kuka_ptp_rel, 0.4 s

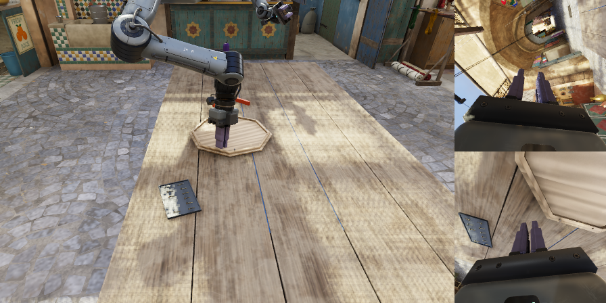R joints -17 56 -13 110 -79 -54 144, 238 -433 69, -4 -23 -97, 59 78 -21, 10. L joints 74 70 -121 111 40 46 128, 426 166 411, 20 -96 21, 61 -4 -79, 27. Torso joints 534. Base. Camera 389 -1292 595, -13 83 -54, 99 16 1

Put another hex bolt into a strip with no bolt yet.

R: PTP_REL {A1 12.44, A2 6.92, A3 -15.07, A4 -6.63, A5 -3.75, A6 12.32, A7 -7.29}
R: GRIP(9.9)
L: PTP_REL {A1 0.05, A2 0.04, A3 0.00, A4 0.05, A5 -0.05, A6 -0.01, A7 0.00}
